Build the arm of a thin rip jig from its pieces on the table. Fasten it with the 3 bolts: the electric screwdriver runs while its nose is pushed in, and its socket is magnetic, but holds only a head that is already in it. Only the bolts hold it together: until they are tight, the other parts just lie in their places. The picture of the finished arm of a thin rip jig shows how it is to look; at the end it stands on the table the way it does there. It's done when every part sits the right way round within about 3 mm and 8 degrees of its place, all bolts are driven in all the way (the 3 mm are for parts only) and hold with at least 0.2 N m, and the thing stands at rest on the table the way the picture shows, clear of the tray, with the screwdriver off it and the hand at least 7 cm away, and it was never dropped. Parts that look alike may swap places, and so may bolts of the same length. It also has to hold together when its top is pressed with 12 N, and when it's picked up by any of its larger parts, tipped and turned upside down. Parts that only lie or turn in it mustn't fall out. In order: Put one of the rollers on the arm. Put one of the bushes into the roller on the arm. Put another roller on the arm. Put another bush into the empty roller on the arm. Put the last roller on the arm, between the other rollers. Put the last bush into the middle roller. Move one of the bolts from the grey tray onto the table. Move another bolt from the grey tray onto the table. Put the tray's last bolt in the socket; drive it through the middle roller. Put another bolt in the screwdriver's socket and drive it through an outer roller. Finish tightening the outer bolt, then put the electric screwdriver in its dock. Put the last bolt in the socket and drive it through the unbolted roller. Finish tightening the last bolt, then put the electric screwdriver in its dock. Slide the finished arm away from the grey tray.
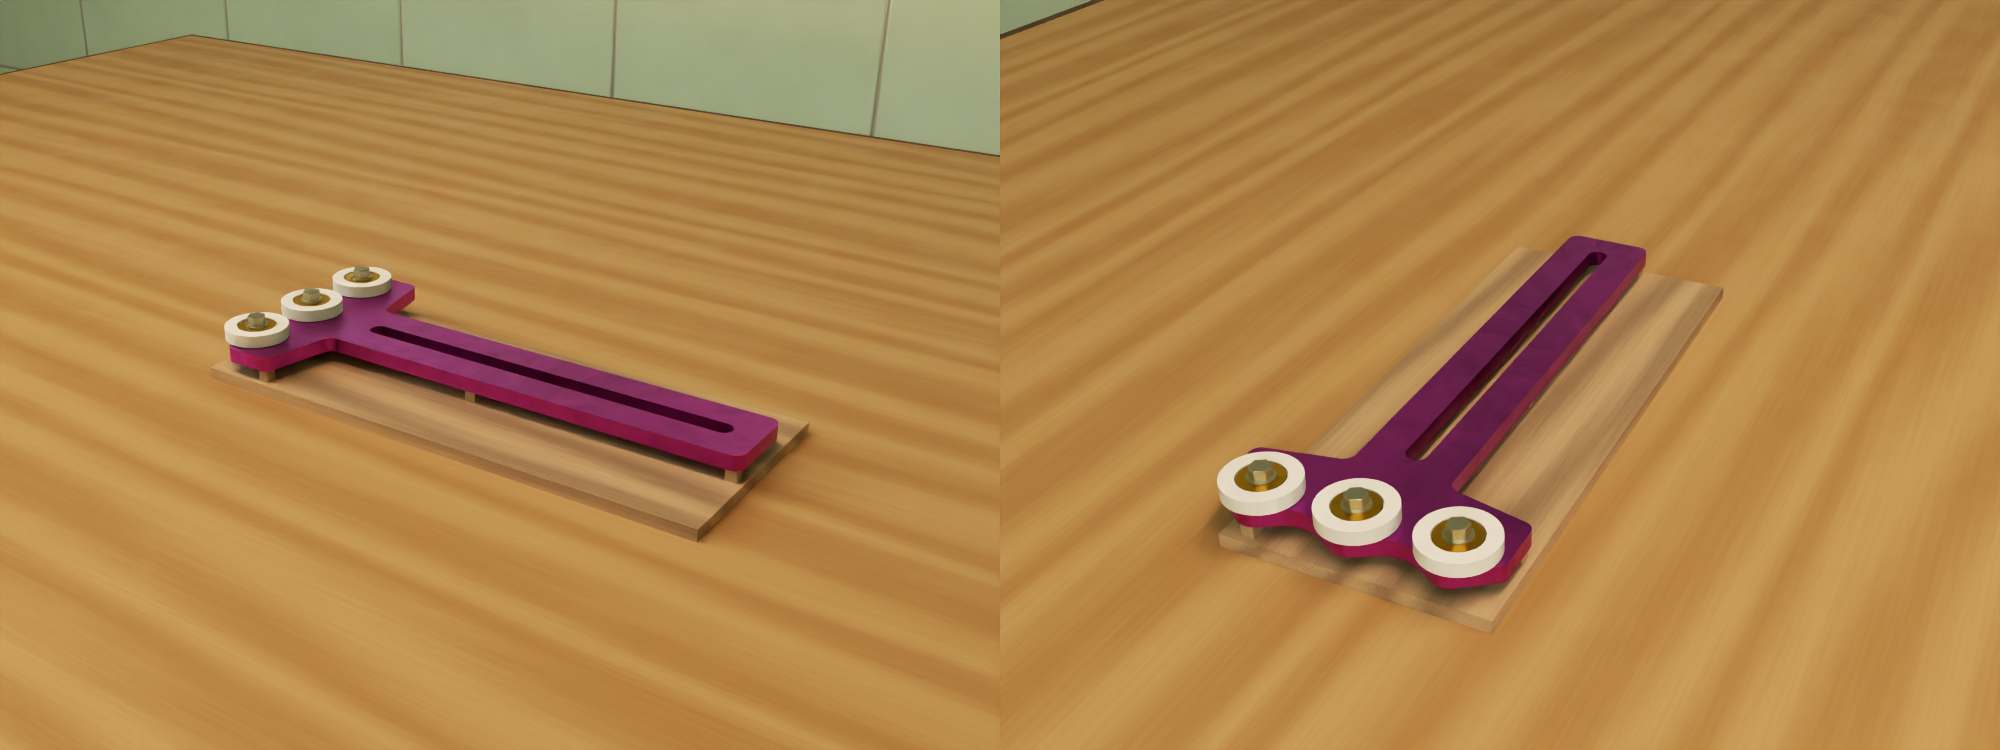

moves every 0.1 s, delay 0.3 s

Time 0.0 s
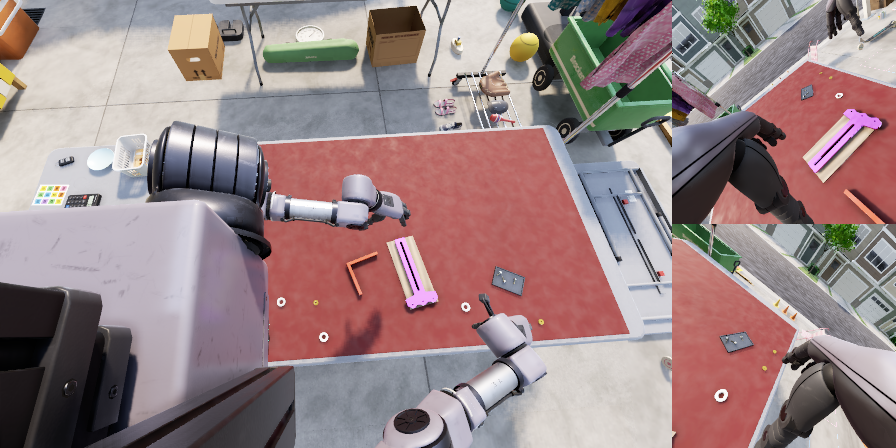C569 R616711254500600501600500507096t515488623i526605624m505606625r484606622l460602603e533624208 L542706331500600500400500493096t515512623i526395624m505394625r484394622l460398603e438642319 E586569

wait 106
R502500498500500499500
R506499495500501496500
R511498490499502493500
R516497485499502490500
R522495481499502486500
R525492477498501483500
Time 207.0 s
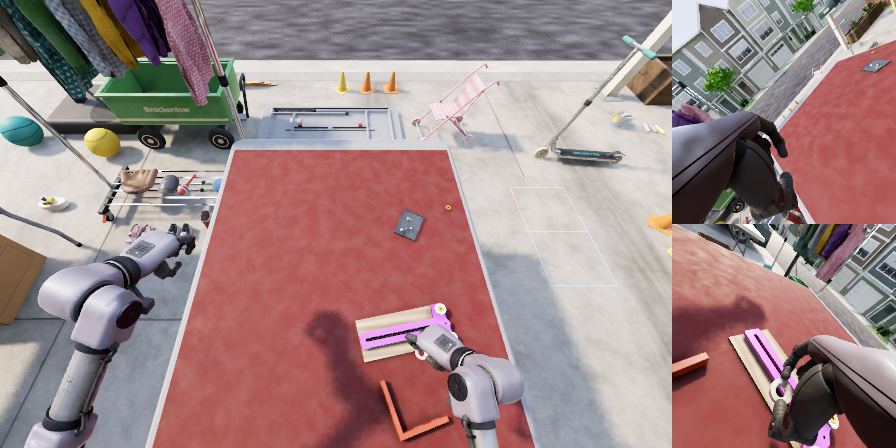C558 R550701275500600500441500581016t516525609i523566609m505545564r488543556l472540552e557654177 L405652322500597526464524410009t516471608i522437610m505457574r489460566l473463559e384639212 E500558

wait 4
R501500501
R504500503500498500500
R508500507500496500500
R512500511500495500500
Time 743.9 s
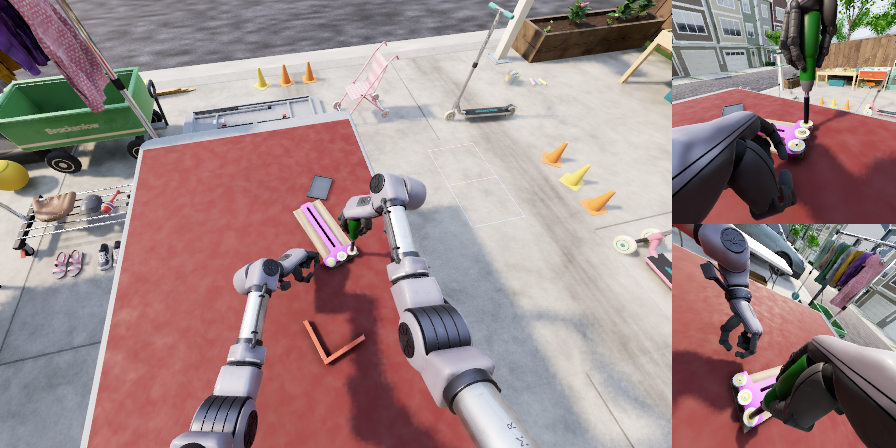C558 R514675353497600496406499534023t515528624i522565625m505567625r488543556l472540551e539619270 L483706335554584493467513406005t516468608i522440609m505456574r489460566l473462559e452647239 E500558

hold
Rt500500499i500501500m500501500
Rt500499500i500502500m500501500
Rt500494500i501506500m500505500r500499502l500499501
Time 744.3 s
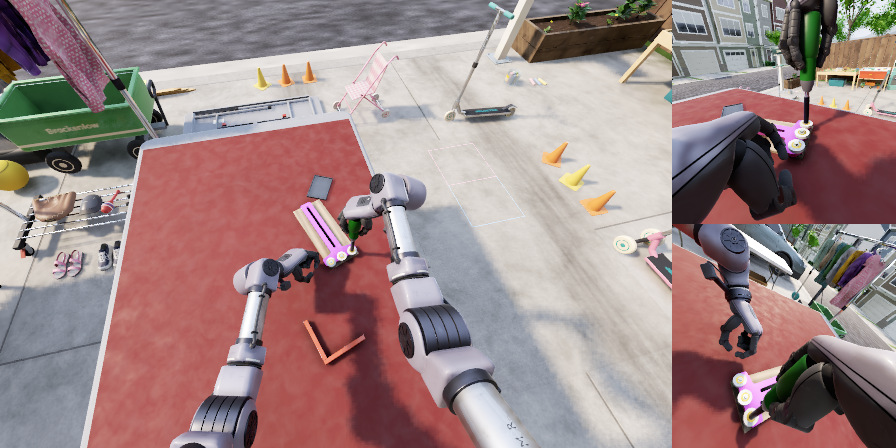C558 R514675353497600496406499534027t515526624i522567625m505569626r488543556l472540551e539619270 L483706335554584493467513406005t516468608i522440609m505456574r489460566l473462559e452647239 E500558

Rt500490500i501509500m500510499r500499505l500499504
Rt500489500i501510500m500511499r500497506l500499504
Rt500490500i501510500m500510500r500498506l500499505
Rt500490500i501510500m500509500r500500502l500499504
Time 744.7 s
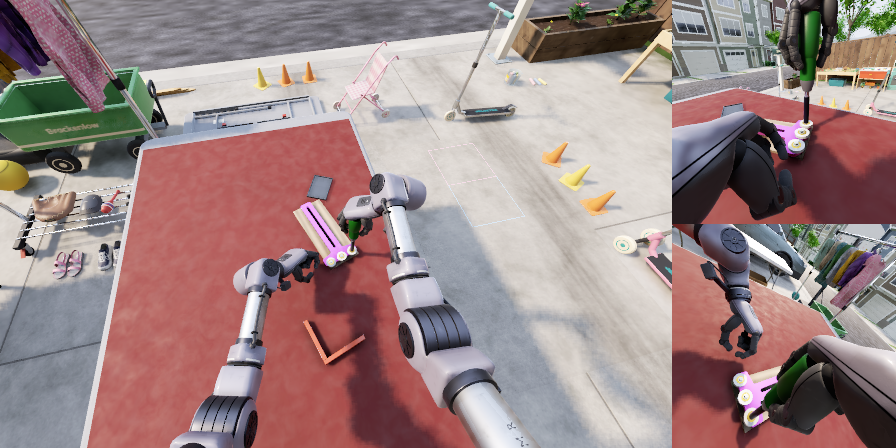C558 R514675353497600496406499534034t515523624i523571625m505573626r488542557l472539552e539619270 L483706335554584493467513406005t516468608i522440609m505456574r489460566l473462559e452647239 E500558

Rt500491500i501509500m500508500r500500503l500499504
Rm500504500r500500504
hold
Rr500500504
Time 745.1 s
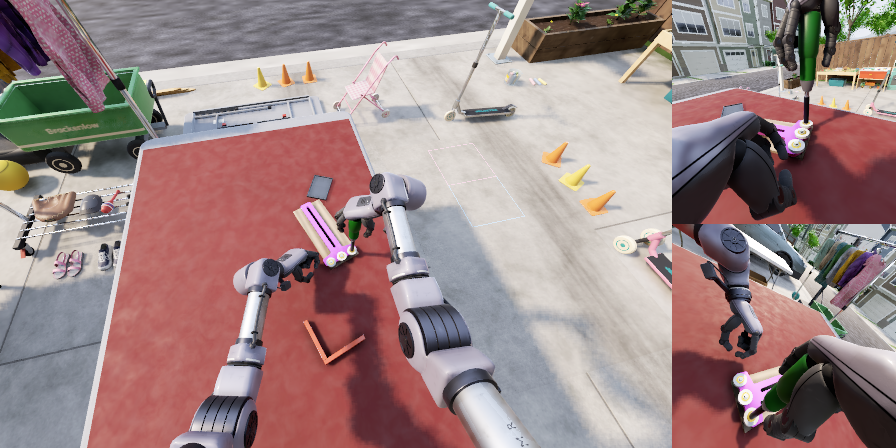C558 R514675353497600496406499534061t515510624i524584626m505586625r489540563l473538558e539619270 L483706335554584493467513406005t516468608i522440609m505456574r489460566l473462559e452647239 E500558

hold
hold
hold
hold
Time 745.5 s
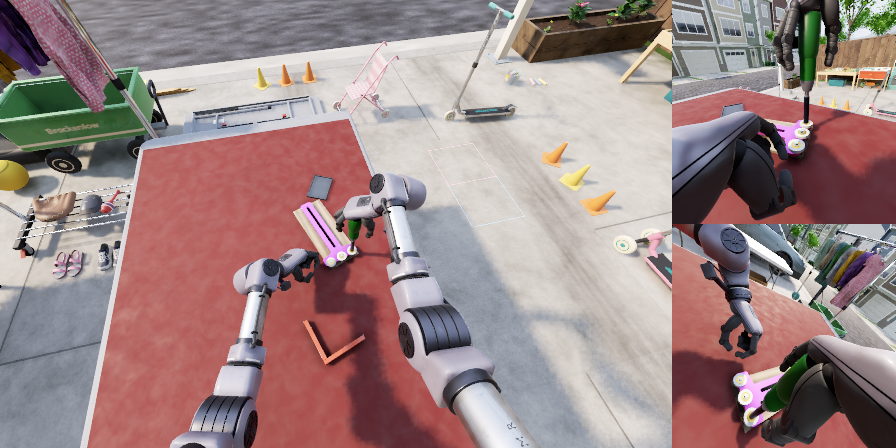C558 R514675353497600496406499534068t515505624i524588625m505588625r489540567l473538559e539619270 L483706335554584493467513406005t516468608i522440609m505456574r489460566l473462559e452647239 E500558

Rr500500499
hold
hold
Rr500501499
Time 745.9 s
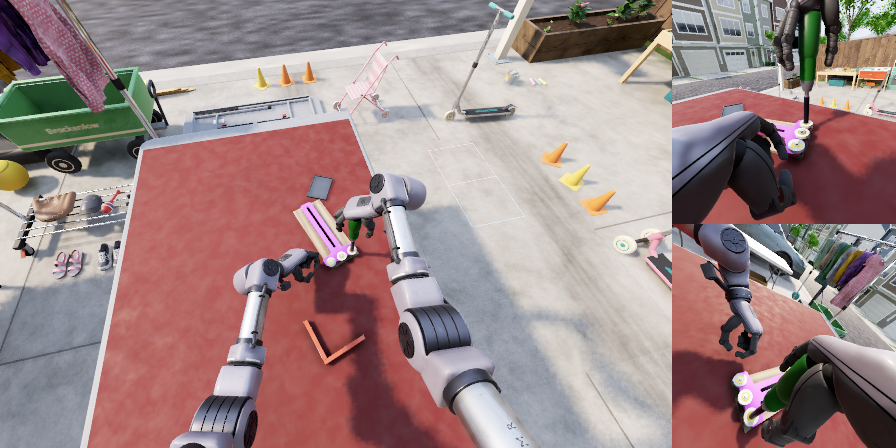C558 R514675353497600496406499534068t515505624i524588625m505588625r489540568l473538559e539619270 L483706335554584493467513406005t516468608i522440609m505456574r489460566l473462559e452647239 E500558

hold
hold
Rr500500499
hold
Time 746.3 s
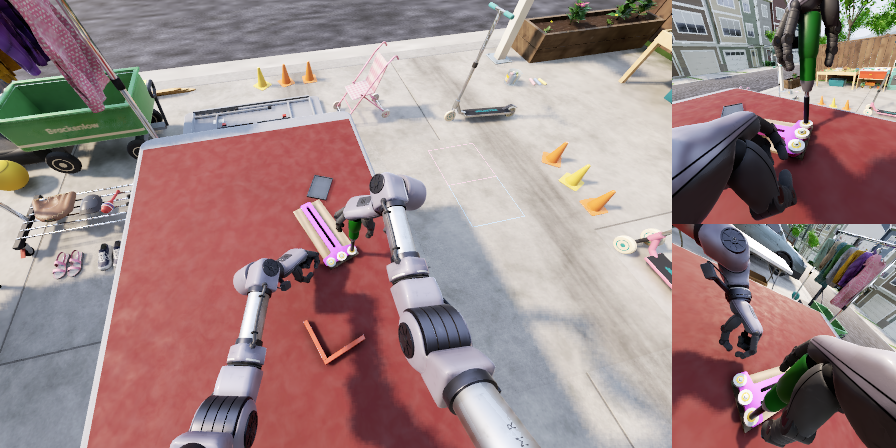C558 R514675353497600496406499534068t515505624i524588625m505588625r489540567l473538559e539619270 L483706335554584493467513406005t516468608i522440609m505456574r489460566l473462559e452647239 E500558

hold
R500499500r500499500 L500499500
R501498499 L500498500
R500495500 L500497500
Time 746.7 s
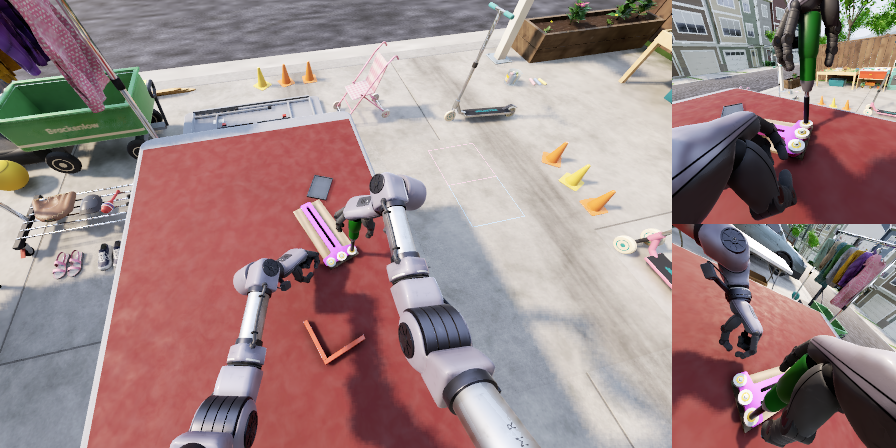C558 R514675353497600496406499534068t515505624i524588625m505588625r489541566l473538559e539619270 L483706335554584493467513406005t516468608i522440609m505456574r489460566l473462559e452647239 E500558

R500493500 L500495500
R499489501 L500492500
R500487500 L500490500
R500484500 L500490500
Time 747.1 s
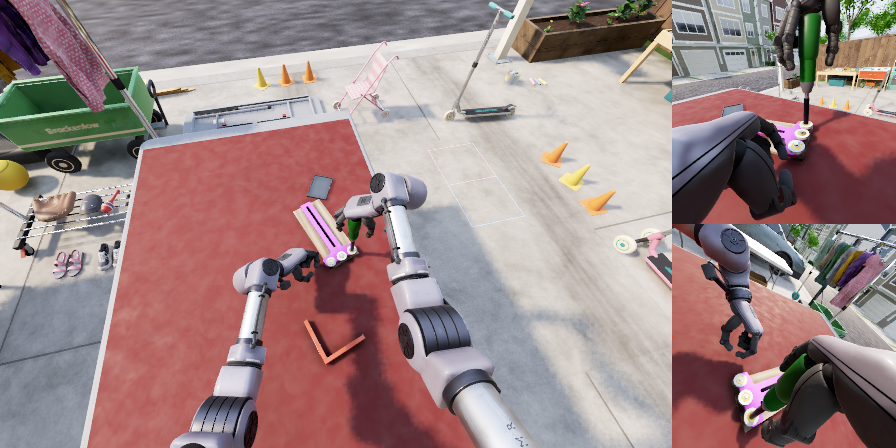C558 R514673353497600496406499534068t515505624i524588625m505588625r489540566l473538559e539619270 L483705335554584493467513406005t516468608i522440609m505456574r489460566l473462559e452647239 E500558

R500482500 L500490500
R500479500 L500490500
R500477500 L500492500
R500477500 L500495500
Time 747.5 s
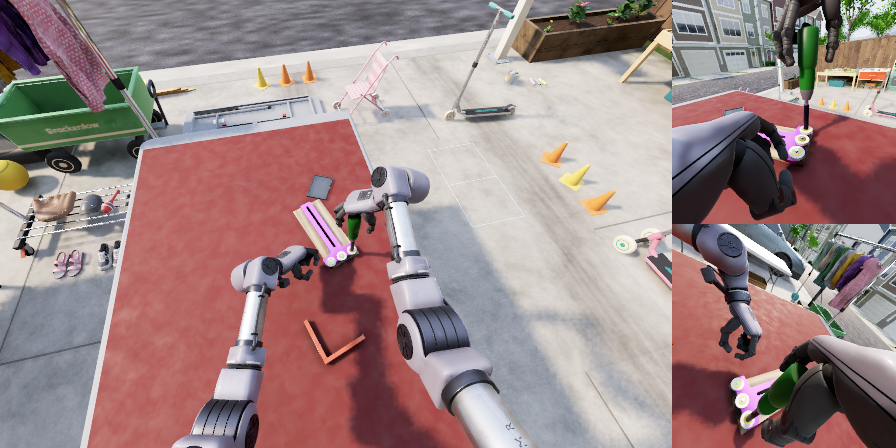C558 R514667353497600496406499534068t515505624i524588625m505588625r489540566l473538559e538619270 L483701335554584493468513406005t516468608i522440609m505456574r489460566l473462559e452647237 E500558

R500478500 L500497500
R500480500
R500483500
R500488500
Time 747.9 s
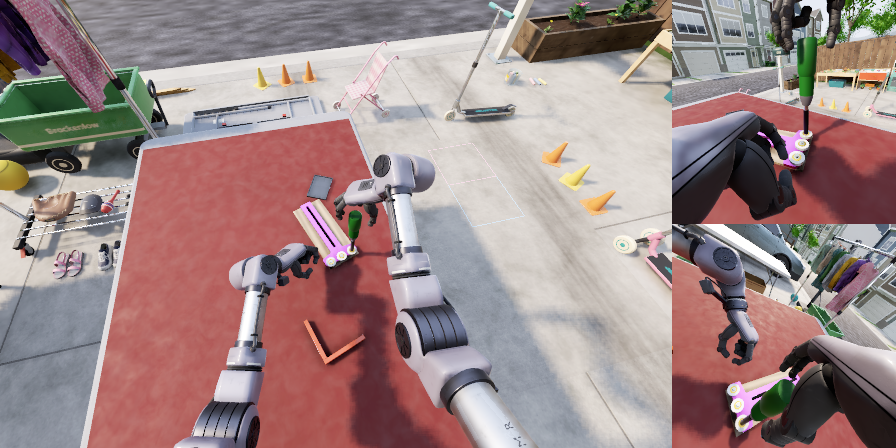C558 R514657353497600496406499534068t515505624i524588625m505588625r489540566l473538559e537619270 L483698335554584493468513406005t516468608i522440609m505456574r489460566l473462559e453647237 E500558

R500492500
R500496500
hold
hold
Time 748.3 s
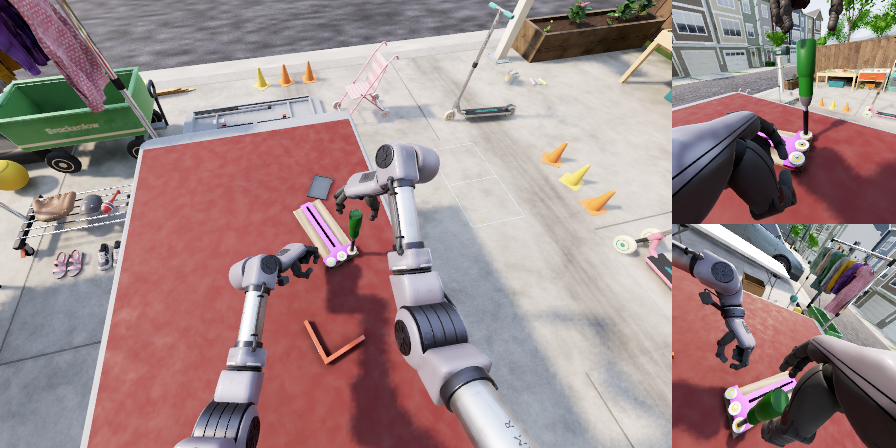C558 R514650353497600496406499534068t515505624i524588625m505588625r489540566l473538559e537617271 L483697335554584493467513406005t516468608i522440609m505456574r489460566l473462559e453647237 E500558

R500500500
hold
hold
hold
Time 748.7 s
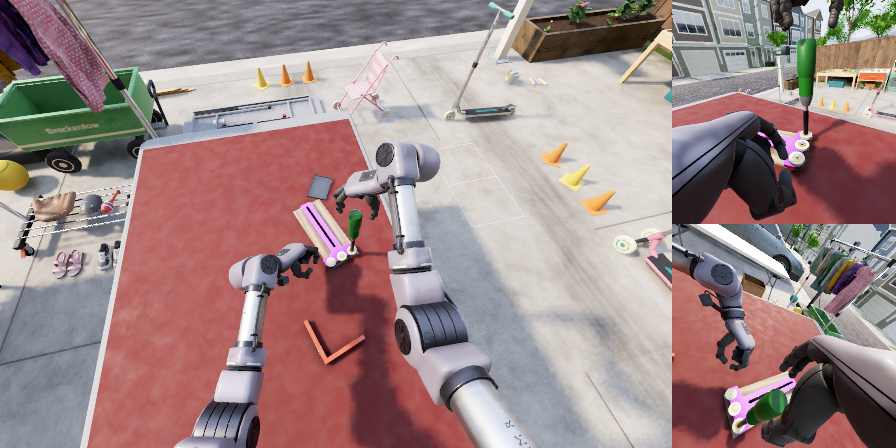C558 R514650353497600496406499534068t515505624i524588625m505588625r489540566l473538559e537617271 L483697335554584493467513406005t516468608i522440609m505456574r489460566l473462559e453647237 E500558

hold
hold
hold
hold
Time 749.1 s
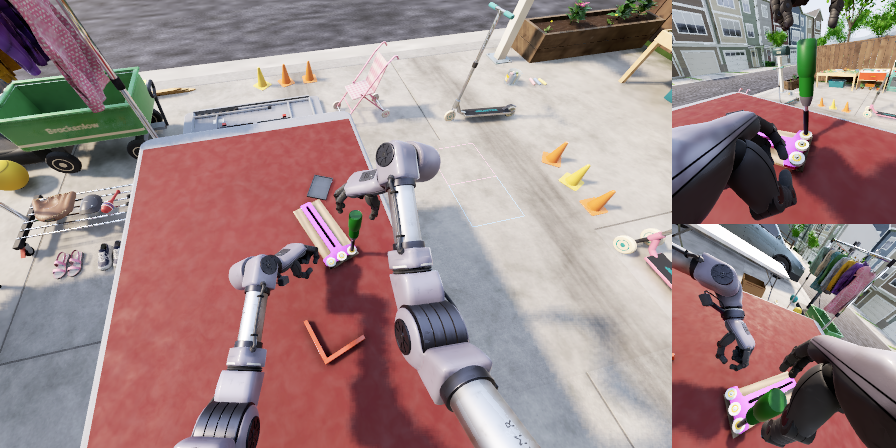C558 R514650353497600496406499534068t515505624i524588625m505588625r489540566l473538559e537617271 L483697335554584493467513406005t516468608i522440609m505456574r489460566l473462559e453647237 E500558

hold
hold
B500501499
B503508492
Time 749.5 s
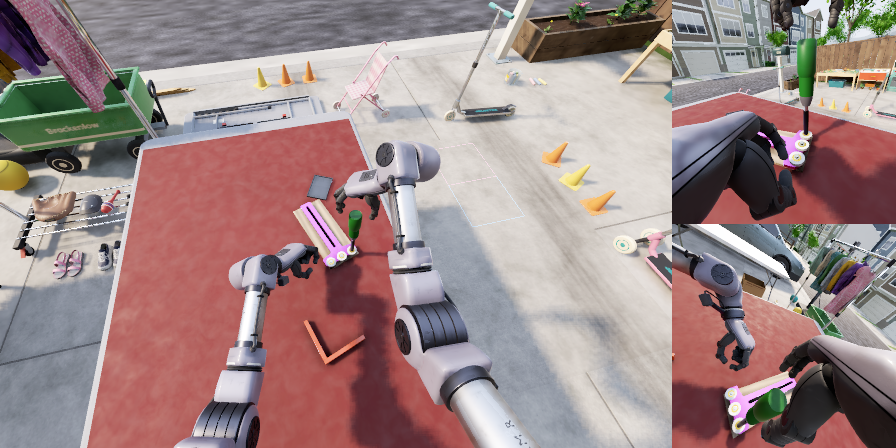C558 R514650353497600496406499534068t515505624i524588625m505588625r489540566l473538559e537617271 L483697335554584493467513406005t516468608i522440609m505456574r489460566l473462559e453647237 E500558

B508520480
L498499501 B513534468
B517544458
B520552450
B521555447
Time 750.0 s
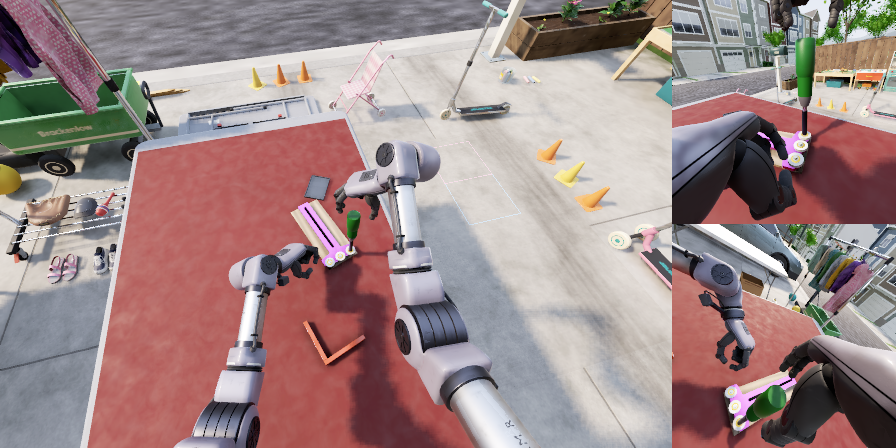C558 R514650353497600496406499535068t515505624i524588625m505588625r489540566l473538559e536617272 L484697335554584492466513407005t516468608i522440609m505456574r489460566l473462559e452647238 E500558

B522554447
B520549453
B516541460
B512532469
